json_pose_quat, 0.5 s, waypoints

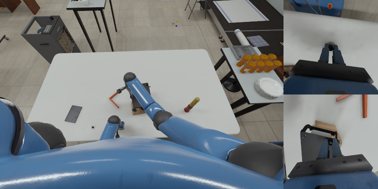R 492 113 184, 0 0 -100, 76 66 0, 15. L 270 200 20, 1 0 -100, -6 100 0, 17. Base. Camera 93 6 977, 46 4 -89, 9 -100 0
{"right": {"position": [0.492, 0.113, 0.184], "rotation": [0.002, 0.415, 0.910, -0.002], "gripper": 0.015}, "left": {"position": [0.270, 0.200, 0.020], "rotation": [0.007, -0.030, 1.000, 0.002], "gripper": 0.017}, "base": [0.000, 0.000, 0.000]}

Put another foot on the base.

{"right": {"position": [0.492, 0.113, 0.183], "rotation": [0.001, 0.415, 0.910, -0.002], "gripper": 0.028}, "left": {"position": [0.271, 0.200, 0.020], "gripper": 0.000}}
